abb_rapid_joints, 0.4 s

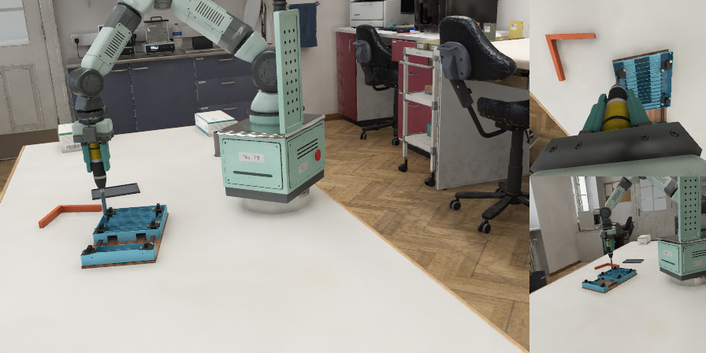R joints -25 45 28 101 -30 42 -53, 355 321 931, 1 -1 -100, -85 -53 0, 34. Camera -783 1411 1347, 48 -83 -30, -87 -48 -6
MoveAbsJ [-25.1,45.2,27.7,100.6,-30.4,41.8,-53.1], vmax, fine, tool0;
g_MoveTo 33.9;

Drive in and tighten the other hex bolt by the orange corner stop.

MoveAbsJ [-25.0,45.6,27.6,100.5,-30.4,41.5,-53.2], vmax, fine, tool0;
g_MoveTo 0.5;
